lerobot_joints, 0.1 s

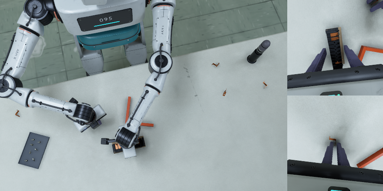R joints 75 37 -86 99 80 -85 38, 453 -145 15, -2 4 -100, -41 91 5, 14. L joints 82 -11 -90 31 85 -84 -48, 584 -20 29, 0 0 -100, -100 0 0, 64. Torso joints 294. Base. Camera 727 7 1278, -27 7 -96, 22 97 1
{"right_j1.pos": 75.4, "right_j2.pos": 37.1, "right_j3.pos": -86.3, "right_j4.pos": 99.5, "right_j5.pos": 79.7, "right_j6.pos": -85.0, "right_j7.pos": 38.3, "right_grip.pos": 11, "left_j1.pos": 82.4, "left_j2.pos": -10.8, "left_j3.pos": -90.0, "left_j4.pos": 30.6, "left_j5.pos": 84.9, "left_j6.pos": -84.4, "left_j7.pos": -48.4, "left_grip.pos": 50, "t1.pos": 294.3, "forward.pos": 0.0, "left.pos": 0.0, "turn_left.pos": 0.0}

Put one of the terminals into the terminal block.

{"right_j1.pos": 75.4, "right_j2.pos": 37.1, "right_j3.pos": -86.3, "right_j4.pos": 99.5, "right_j5.pos": 79.7, "right_j6.pos": -85.0, "right_j7.pos": 38.3, "right_grip.pos": 0, "left_j1.pos": 82.4, "left_j2.pos": -10.9, "left_j3.pos": -90.0, "left_j4.pos": 30.6, "left_j5.pos": 84.9, "left_j6.pos": -84.4, "left_j7.pos": -48.4, "left_grip.pos": 50, "t1.pos": 294.3, "forward.pos": -0.2, "left.pos": 0.0, "turn_left.pos": 0.0}
